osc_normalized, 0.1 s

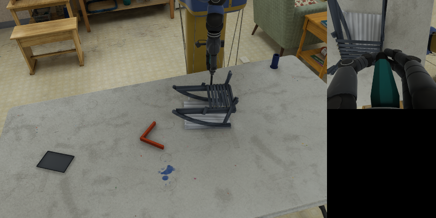R 730 -259 232, -2 0 -100, -97 24 2, 17, tips 0 -23 176, 15 15 177, -15 19 177. Base. Camera 1864 -687 1038, -74 11 -66, 20 98 -7

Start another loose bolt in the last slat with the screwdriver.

[0.000, 0.000, 0.006, 0.000, 0.000, 0.000, 0.97, 0.000, 0.000, 0.000, 0.000, 0.000, 0.000, 0.000, 0.000, 0.000, 0.000, 0.000, 0.000]
